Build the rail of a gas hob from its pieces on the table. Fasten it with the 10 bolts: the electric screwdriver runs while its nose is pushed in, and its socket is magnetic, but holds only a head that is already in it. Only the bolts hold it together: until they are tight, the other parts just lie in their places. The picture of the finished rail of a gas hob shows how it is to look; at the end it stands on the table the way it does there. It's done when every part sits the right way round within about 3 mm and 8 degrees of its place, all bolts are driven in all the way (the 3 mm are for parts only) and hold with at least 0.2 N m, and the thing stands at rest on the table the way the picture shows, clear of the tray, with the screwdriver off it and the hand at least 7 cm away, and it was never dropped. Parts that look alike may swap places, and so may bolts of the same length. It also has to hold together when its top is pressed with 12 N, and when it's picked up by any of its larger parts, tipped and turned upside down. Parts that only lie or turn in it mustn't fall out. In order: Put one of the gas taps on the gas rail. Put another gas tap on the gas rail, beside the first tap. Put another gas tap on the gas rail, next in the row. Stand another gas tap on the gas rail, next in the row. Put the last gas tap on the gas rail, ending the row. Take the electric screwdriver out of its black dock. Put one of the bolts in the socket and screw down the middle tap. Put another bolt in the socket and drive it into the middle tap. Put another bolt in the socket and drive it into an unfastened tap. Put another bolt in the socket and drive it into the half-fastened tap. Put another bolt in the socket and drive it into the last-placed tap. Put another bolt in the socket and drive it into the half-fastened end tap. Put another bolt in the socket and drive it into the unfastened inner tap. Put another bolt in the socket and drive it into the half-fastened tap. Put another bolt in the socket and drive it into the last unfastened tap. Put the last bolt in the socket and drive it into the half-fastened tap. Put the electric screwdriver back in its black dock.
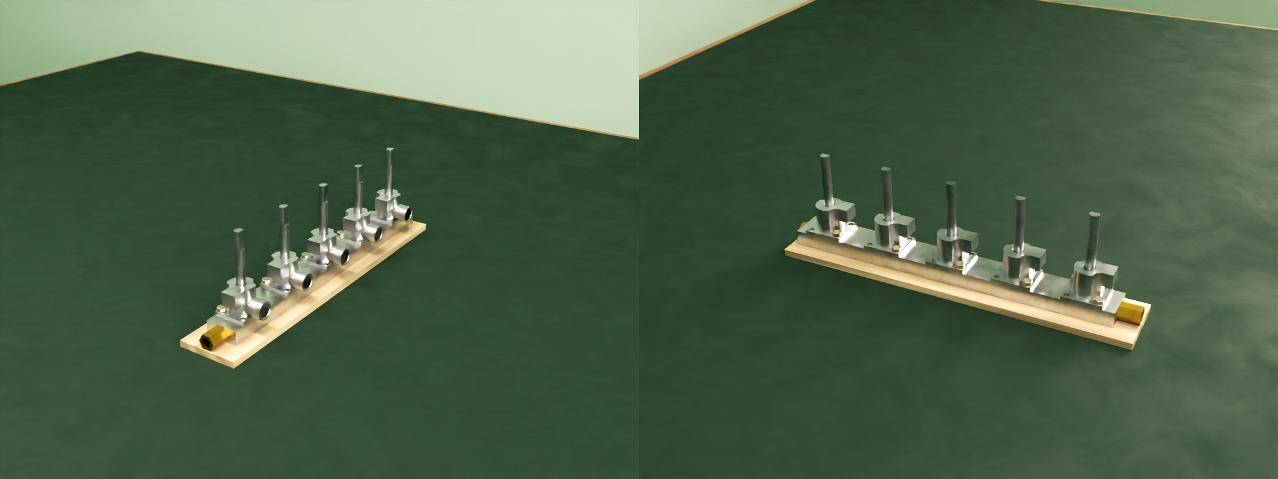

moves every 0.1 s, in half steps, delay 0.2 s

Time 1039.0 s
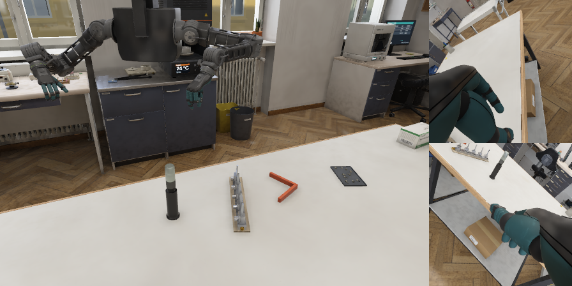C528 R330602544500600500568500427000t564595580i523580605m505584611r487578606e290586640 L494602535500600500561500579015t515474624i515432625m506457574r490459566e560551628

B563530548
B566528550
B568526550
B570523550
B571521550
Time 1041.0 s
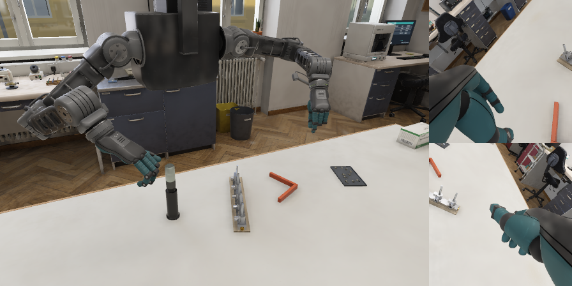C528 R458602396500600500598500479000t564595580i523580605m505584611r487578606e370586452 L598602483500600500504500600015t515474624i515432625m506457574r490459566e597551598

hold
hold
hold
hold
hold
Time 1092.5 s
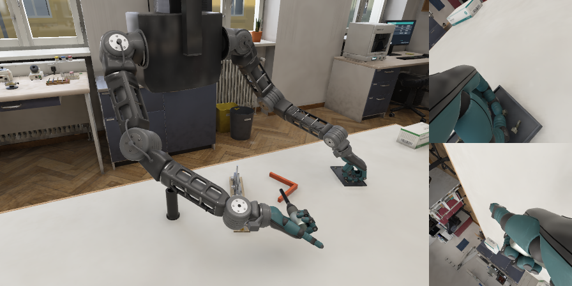C528 R576625395586450507551586490000t565595580i521539574m505533567r489538572e449599440 L654670496501600500403501526000t517461607i519446608m507457574r490459565e573604571

Lr500500498
Lt500494497i500505498m500500498r500500498
Lm500500498
Lt501493496i501506497
L500500500r500500499
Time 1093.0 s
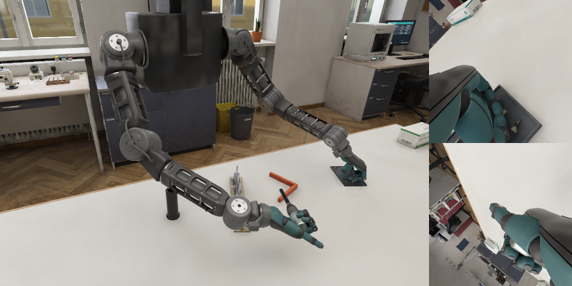C528 R576625395586450507551586490000t565595580i521539574m505533567r489538572e449599440 L654671496501600500403501526000t518461606i519447607m507457570r490459562e573604571

L499496498t501492496i501507496m500500498r500499498
L499490498m500500497r500499497
L499484498m500500497
L502478499t500495497i501506497m500500497r500499497
L503470501t500496498i501505498m500500497
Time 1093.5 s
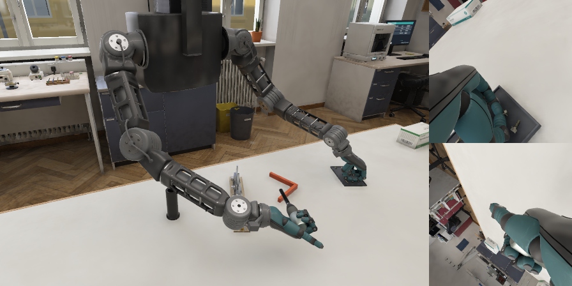C528 R576625395586450507551586490000t565595580i521539574m505533567r489538572e449599440 L654669496501600500403501526000t518460606i519447608m507457567r490458559e573604572

L503466501t500497499i501504498m500499498r500499498
L501478502i501503498
L500492500t500498499
Lm500500501r500501501
Lm500500502r500501502
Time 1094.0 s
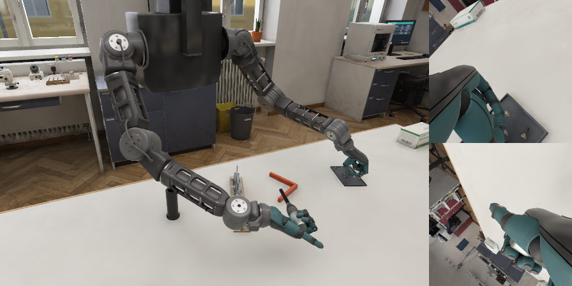C528 R576625395586450507551586490000t565595580i521539574m505533567r489538572e449599440 L654663496501600500403501526000t518461606i519447608m507456564r490457557e573603574

Li500502498
Lm500500502
Lr500500501
hold
Lm500500501r500500501
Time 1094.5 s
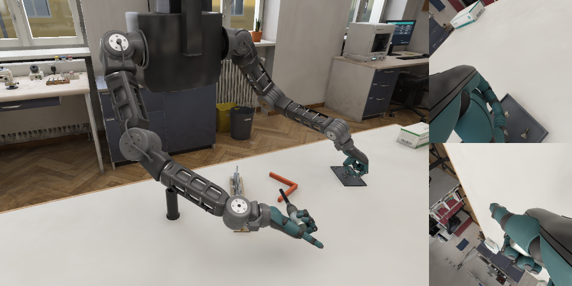C528 R576625395586450507551586490000t565595580i521539574m505533567r489538572e449599440 L654663496501600500403501526000t517461606i519447608m507456566r490458559e574603574

hold
hold
Lt500499500
Lr500501501
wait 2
Lm500500501
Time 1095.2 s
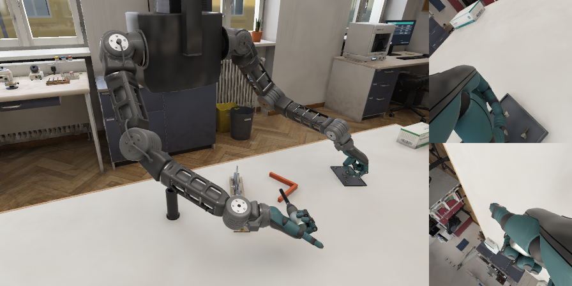C528 R576625395586450507551586490000t565595580i521539574m505533567r489538572e449599440 L654663496501600500403501526000t517461606i519447608m507456567r490459560e574603574

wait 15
L499500498
L493498495
L483496491
L470494487497500499500
L460492484497498499500
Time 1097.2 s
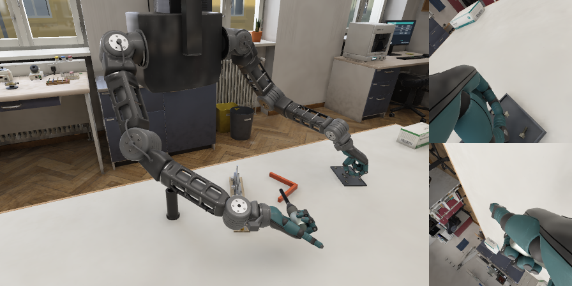C528 R576625395586450507551586490000t565595580i521539574m505533567r489538572e449599440 L652662495501600500403501526000t517461606i519447608m507456568r490459560e573604574

L448490477497498499500
L435488471496498500500
L424486468493498500500
L415486466493498500500
L413484462493498500500
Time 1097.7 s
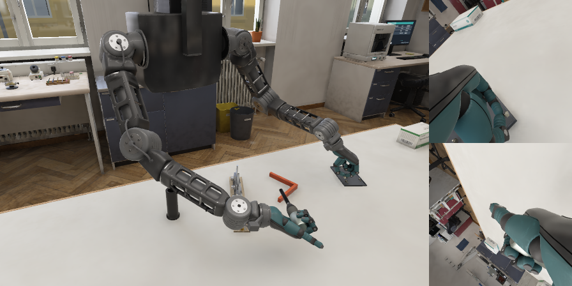C528 R576625395586450507551586490000t565595580i521539574m505533567r489538572e449599440 L635659488502600495403503524000t517461606i519447608m507456568r490459560e565608575

L414482459490498499500
L413484458488496500500e459518496
L410484457488496500500
L410484457487496501500
L412484456484496500500
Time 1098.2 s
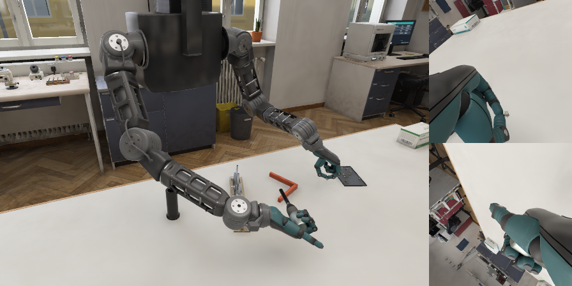C528 R576625395586450507551586490000t565595580i521539574m505533567r489538572e449599440 L611654476503599485402506520000t517461606i519447608m507456568r490459560e553613575

L410484460482496501500
L409484462483496503500e447512496
L408484461481496504500
L410484457479494503500e470504496
L412484456478494506500e482502497
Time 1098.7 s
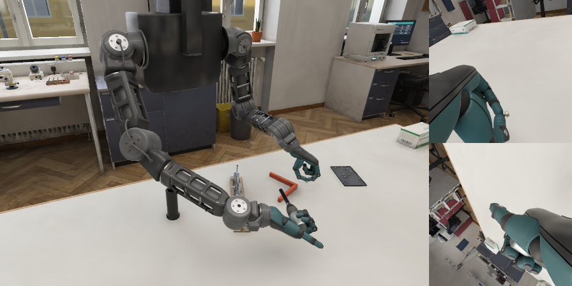C528 R576625395586450507551586490000t565595580i521539574m505533567r489538572e449599440 L586650465502595469401507515000t517461606i519447608m507456568r490459560e539617572

L419482459480494505500e493502495
L426482460480494505500e496502489
L436484461482496506500e505502485
L448490463487496505500e508502482
L461494469490496503500
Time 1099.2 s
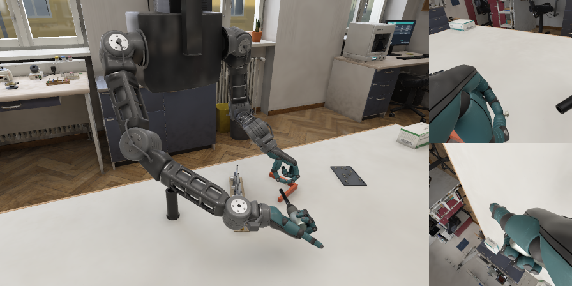C528 R576625395586450507551586490000t565595580i521539574m505533567r489538572e449599440 L567645454500589454401505509000t517461606i519447608m507456568r490459560e536618570

L473494474492498502500e500504484
L484496479495500503500e514502488
L496496486e522500490
L501496490
hold
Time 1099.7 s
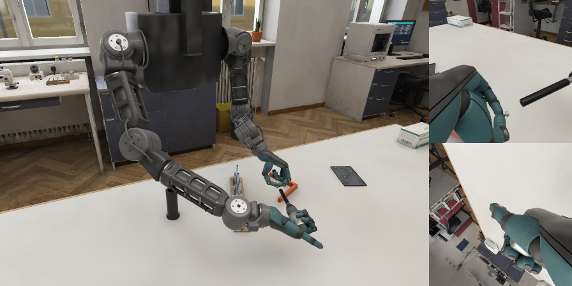C528 R576625395586450507551586490000t565595580i521539574m505533567r489538572e449599440 L561644448499585448400503507000t517461606i519447608m507456568r490459560e539618565

hold
hold
hold
hold
hold
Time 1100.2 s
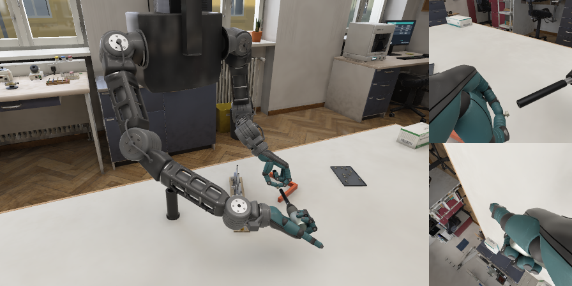C528 R576625395586450507551586490000t565595580i521539574m505533567r489538572e449599440 L561644447499586448400503507000t517461606i519447608m507456568r490459560e539618565

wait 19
Li501504498
L502496496497500499500t501498499m500500499r500499499e510498501
L502494492493502500500t501497499m500500498r500499498
L504492486491502501500m500500497
L504492484491502501500r500499498
L503490485495502499500
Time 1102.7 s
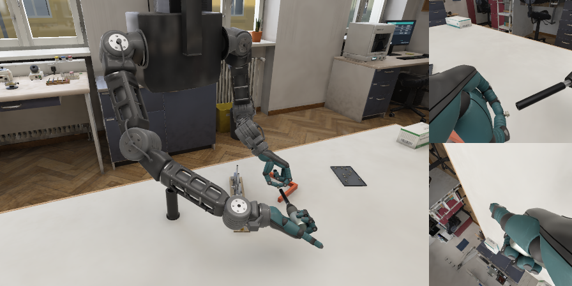C528 R576625395586450507551586490000t565595580i521539574m505533567r489538572e449599440 L561643446499583445400504508000t518461606i519447608m507456566r490458559e540618565

L503494489i500504497
L502498492
L501500495i501504497
L501500497t500497499
L502502499
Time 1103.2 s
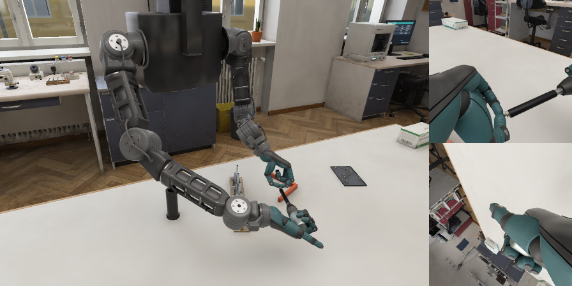C528 R576625395586450507551586489000t565595580i521539574m505533567r489538572e449599440 L562641443499582443400504509000t518461606i519447608m507456565r490457558e541618563

L503504498
L503502498
L503500498503498501500
L502500499508494502500
L501498497515490503500e509500467
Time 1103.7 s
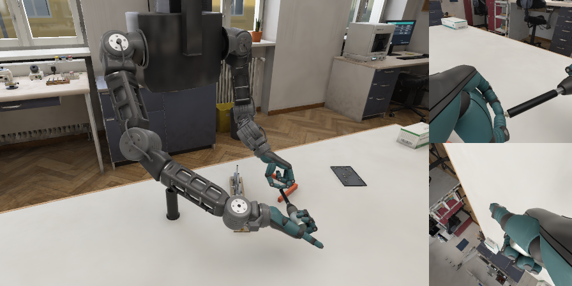C528 R576625395586450507551586490000t565595580i521539574m505533567r489538572e449599440 L563642443499583444400504508000t517461606i519447608m507456565r490457558e541618563

L498494497520488502500e524498454
L498490497523486503500e527496447
L496492498522488506500e526494448
L497496499513494518500e533490469
Rm500502494 L502502499506502531500e533490490
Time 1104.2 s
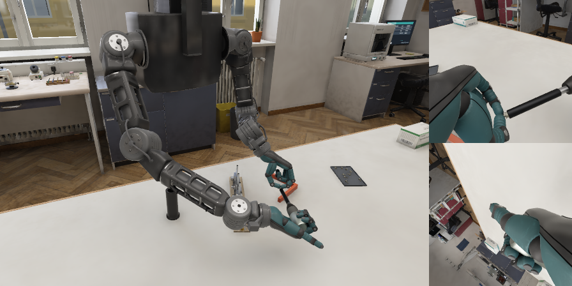C528 R576625395586450507551586490000t565595580i521539574m505533567r489538572e449599440 L562641443502590457400501499000t517461607i519447608m507456565r490457558e545617552

Rr500500495 L505502501500506537500
L504500500499506538500
L502500499499506538500
Ri500501494 L501500497499506538500e507498496
R502498499 L503500498499506538500
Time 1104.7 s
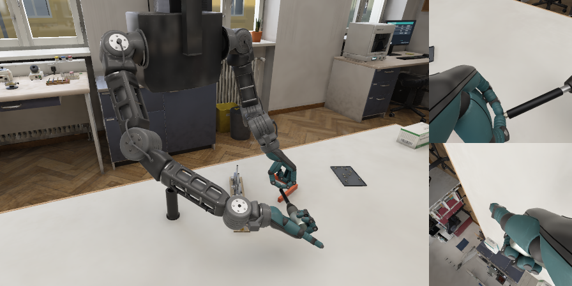C528 R576625395586450507551586490000t565595580i521539574m505533566r489537572e449599440 L561641443475588460404472500000t517461607i519447608m507456565r490457558e549616551

Rr500501495 L506502499499506535500
L503502498499506535500
Ri501501494 L503502498499504538500
L503502498499504538500e518494494
L505500497498506533500e531490498
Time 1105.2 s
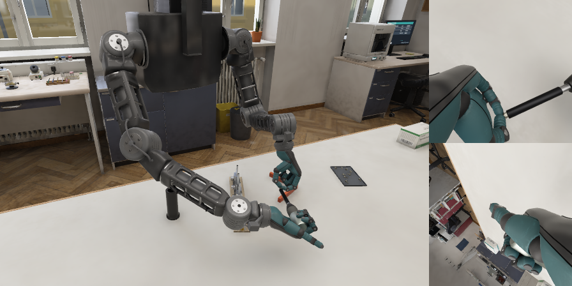C528 R576625395586450507551586489000t565595580i521538573m505533566r489537571e449599440 L561641443444574462419442506000t517461607i519447608m507456565r490457558e550616549

Rm500502494 L506498499499504519500
Lt501497498
hold
hold
hold
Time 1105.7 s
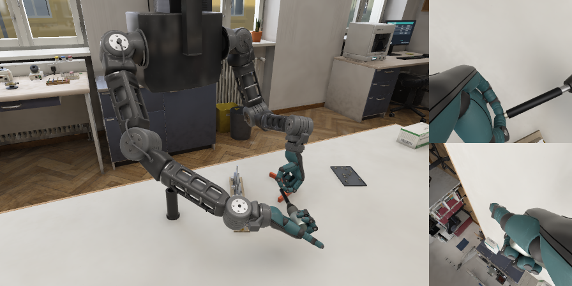C528 R576624395586450507551586489000t565595580i522538573m505533566r489537571e449599440 L561640443430561463432427508000t517461607i519447608m507456565r490457558e554615549

hold
Lt501497499i500503498
Lt501498499
L500502500i500502499m500500501r500501501
L501502506m500500502r500501502
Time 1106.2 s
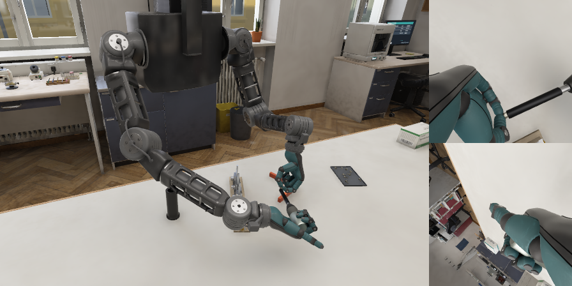C528 R576625395586450507551586489000t565595580i522538573m505533566r489537571e449599440 L561640443430561463432427508000t518461606i519447607m507456565r490457558e554615549

L499502514t500499499m499500503r500501503
L500504523m499500503
L499504526t500499500m500500503r500501502
L499504522i500501500
L498502513r500500502
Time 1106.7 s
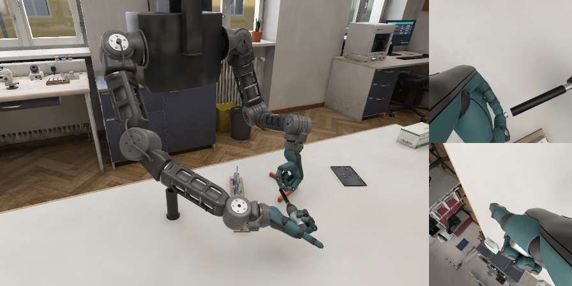C528 R576625395586450507551586490000t565595580i522538573m505533566r489537571e449599440 L561641447430561463432427508000t518461606i519447608m506456568r490459561e553615553

L499502505m500500501r500500501
Lr500500501
hold
Lm500500501
hold
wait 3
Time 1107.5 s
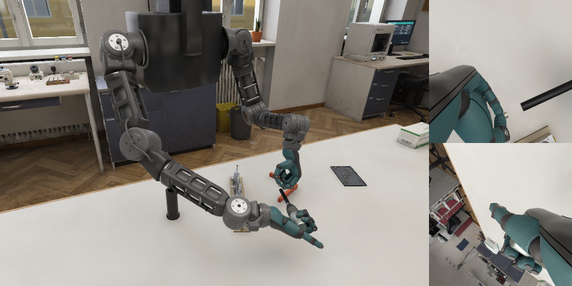C528 R576625395586450507551586490000t565595580i522538573m505533566r489537571e449599440 L561641449430561463432427508000t518461607i519447608m507456571r490459563e553615555

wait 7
Li500502499
hold
hold
hold
hold
Lt500498499
L500500500499500494500i501503498m500500499
L502500499496498486500r500500499
L499502498496498477500m500500498
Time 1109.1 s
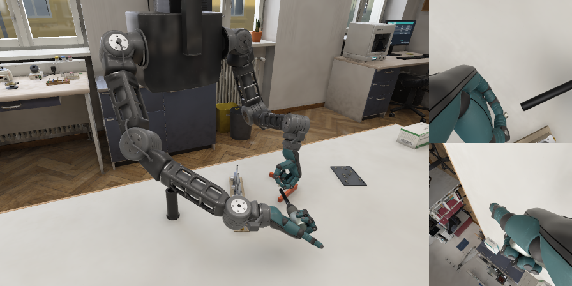C528 R576625395586450507551586490000t565595580i522538573m505533566r489537571e449599440 L561641449431562463431429508000t518461607i519447608m507456570r490459563e553615555

L499502498495496471500r500500498
L496500498494496469500
L495500496495496468500
L497500495494498466500
L498500497493498467500e502500515
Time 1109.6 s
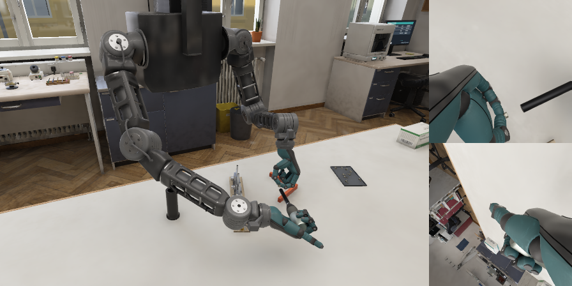C528 R576625395586450507551586490000t565595580i522538573m505533566r489537571e449599440 L561642448451576458414449509000t518461607i520448608m507456569r490459561e551616559

L497500499494496469500
L497500499495496468500
L495500496494496466500
L495502496493498467500
L496502498494498469500
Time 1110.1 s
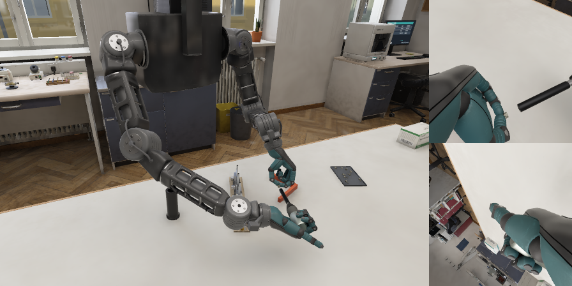C528 R576625395586450507551586490000t565595580i522538573m505533566r489537571e449599440 L561643447474584453404475509000t518461607i520448608m507456569r490459561e550616562

L497504499495496471500
L498502497495496475500
L498502497497498483500
L499500498498500492500
hold
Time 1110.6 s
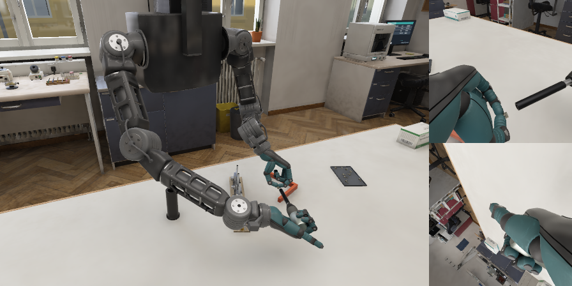C528 R576625395586450507551586490000t565595580i522538573m505533566r489537571e449599440 L561643446497586448400501507000t518461607i520448608m507456569r490459561e548617563

hold
hold
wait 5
Li500502499
hold
hold
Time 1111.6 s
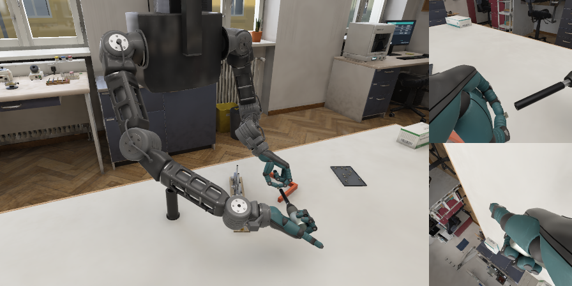C528 R576625395586450507551586490000t565595580i522538573m505533566r489537571e449599440 L561643446499585448400503507000t518461607i519448608m507456569r490459561e548616563

Lt500497499
hold
hold
hold
hold
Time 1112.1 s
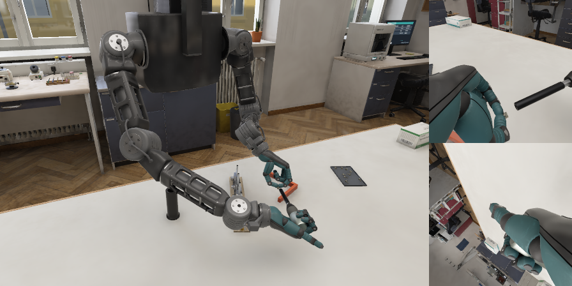C528 R576625395586450507551586490000t565595580i522538573m505533566r489537571e449599440 L561643446499585448400503507000t518461607i519447608m507456569r490459561e548616563

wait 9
L501498497t500496498i500504498m500500499r500499499
L501496495m500499498r500499498
L504494491499502498500i501504497m500500497
L506492487t500495497m500500497r500499498
L505492485m500500498
L502492487t500496498
L500496493e508498493
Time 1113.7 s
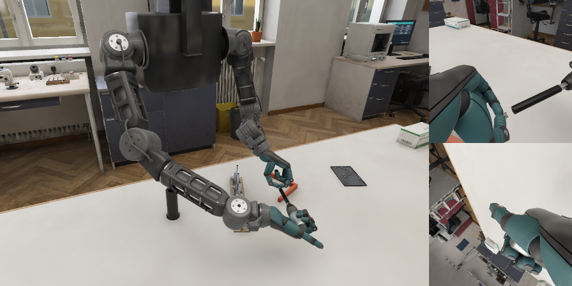C528 R576625395586450507551586490000t565595580i522538573m505533566r489537571e449599440 L562642444499585447400504508000t518461607i519447608m507456565r490458558e549617561

L501498495
hold
L501502497498502501500
L502504499
L503504498500500500500i501504498
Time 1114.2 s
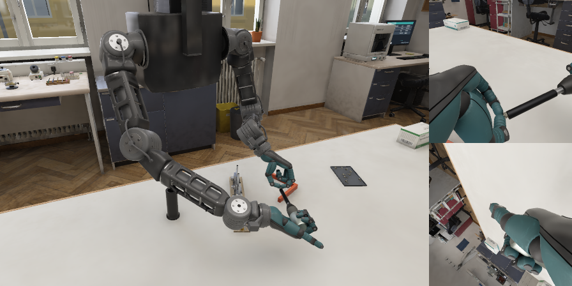C528 R576624395586450507551586489000t565595580i522538573m505533566r489537571e449599440 L562641442499585447400504508000t517461607i519447608m507456565r490457558e550616560

Ri500501494 L503504498503498501500
L502502499505496501500
L501502497512494500500
L501500497519490501500
L497494495523486503500
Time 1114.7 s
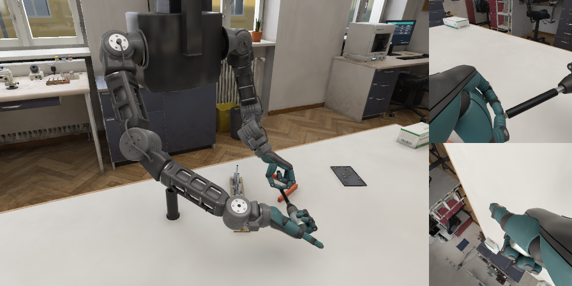C528 R576625395586450507551586489000t565595580i522538573m505533566r489537571e449599440 L563642442499586449400503507000t517461607i520447608m507456565r490457558e549617557

L495492496524484505500e493498444
L498494497519490512500e515492459
L503496498508500526500t501496497
L506496499501504534500e513498499
L504498500499506538500
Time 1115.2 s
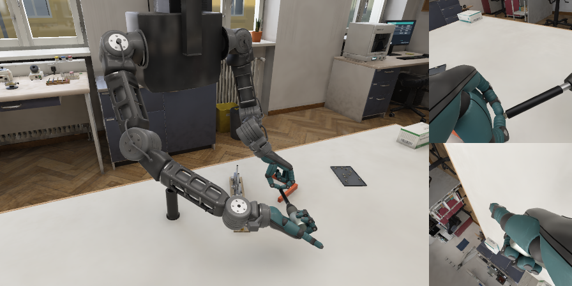C528 R576624394586450507551586489000t565595580i522538573m505533566r489537571e449599440 L562641442494594465400492497000t517461607i520447608m507456565r490457558e549616547

L503498498499506538500
L503498498498506536500
L505500497498506536500t501495498e511496498
L506500499499504538500e528492500
L508500498499504538500
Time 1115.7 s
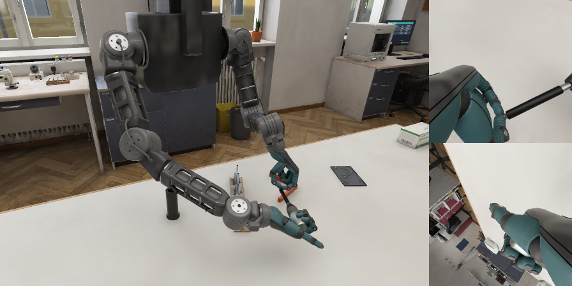C528 R576624395586450507551586490000t565595580i522538573m505533566r489537571e449599440 L562641442464587465407463502000t517461606i520447608m507456565r490457558e550616548

L506500499499506538500e514494496
L503502498499506538500
Rm501502494 L504502500498506536500
L503502501497504527500
hold
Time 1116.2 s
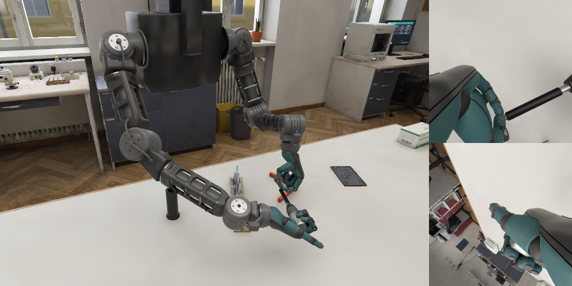C528 R576625395586450507551586489000t565595580i521538573m505533566r489537571e449599440 L562641442435569467426433507000t517461607i520447608m507456565r490457558e554614546

hold
hold
hold
hold
L500500500501500502500
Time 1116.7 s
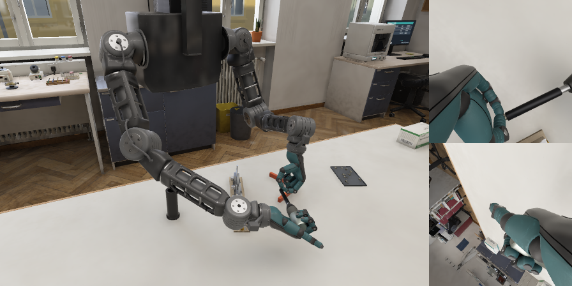C528 R576625395586450507551586489000t565595580i521538573m505533566r489537571e449599440 L562641442429563467432427508000t517461607i520447608m507456565r490457558e554614546

Lt501497498
L502500499500500500500t501497499i500503498m500500501r500501501
L501502502t501498499m500500502
L501502509m500500503r500501502
L498502517r500501502
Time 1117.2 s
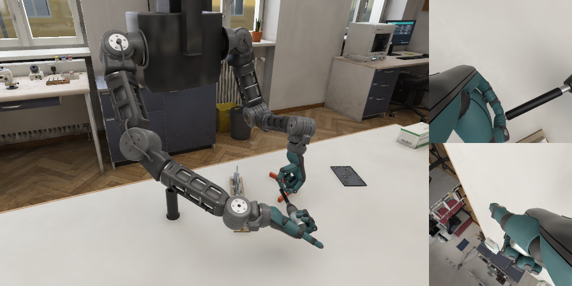C528 R576625395586450507551586489000t565595580i521538573m505533566r489537571e449599440 L562641442429562467432427508000t518461607i519447608m507456566r490458558e554614546

L497502523i500502499m499500502r500501503
L498504524t500498499m499500502
L498506520
L500502512m500500502r500500501
hold
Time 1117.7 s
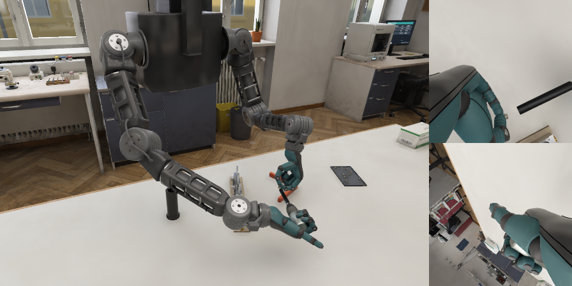C528 R576625395586450507551586490000t565595580i521538573m505533566r489537571e449599440 L561642448429562467432427508000t518461607i519447608m506456569r490459562e553615551

Lt500499499r500500501
L500500500m500500501
hold
hold
hold
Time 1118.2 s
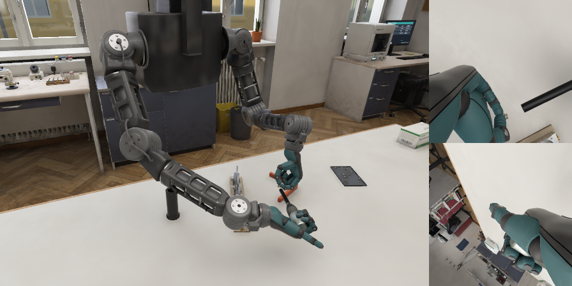C528 R576625395586450507551586490000t565595580i521538573m505533566r489537571e449599440 L561642449429562467432427508000t518461606i519447608m506456570r490459563e553615552

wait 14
L500500500499500498500t500498499
L501500497498500492500t500497499i500503498r500500499
L501500497496498486500i501503498m500500499
L499500498496496477500
L497500499495496471500m500500498r500499499
L497500499494496469500
